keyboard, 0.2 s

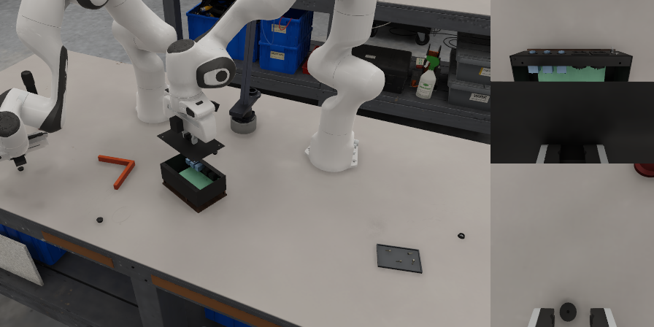R -748 876 1133, -36 78 51, 82 0 57, 28. L -157 731 1034, 1 100 0, 69 0 -72, 17. Camera 1697, 0 63 78, 100 -1 0

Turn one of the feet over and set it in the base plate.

R> a5 f12 w1 i1 q1 x1 L> a2 w1 x17
